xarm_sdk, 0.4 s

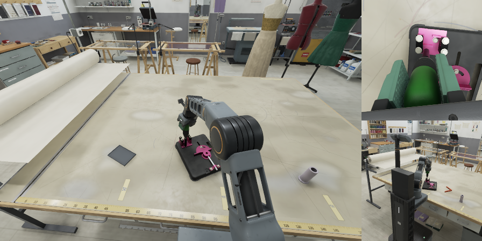R 627 207 961, 24 22 -94, 68 -73 0, 36. Base. Camera 24 174 1502, 76 7 -64, 9 -100 0
arm.set_servo_cartesian([627.4, 206.7, 961.0, 180.0, -19.1, 43.1])
arm.set_gripper_position(327)
base.move(0.0, 0.0, 0.0)

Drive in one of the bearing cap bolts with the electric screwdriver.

arm.set_servo_cartesian([627.8, 216.1, 1022.3, 180.0, -19.1, 43.2])
arm.set_gripper_position(248)
base.move(0.2, 0.0, 0.0)
